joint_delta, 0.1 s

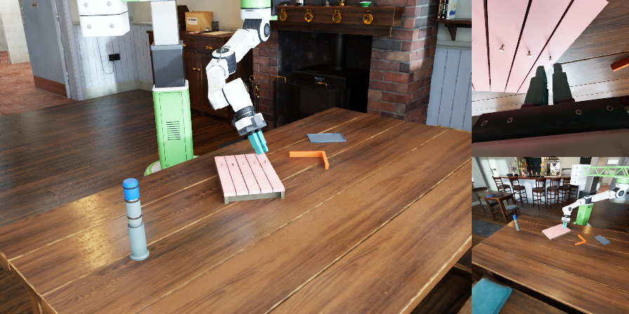R joints 125 76 -92 33 -72 55 130, 248 -733 83, 33 -40 -85, 78 63 0, 13. Torso joints 375. Base. Camera 47 -2172 625, 7 93 -36, 100 -9 -3

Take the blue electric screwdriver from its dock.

R501501500501500501501500
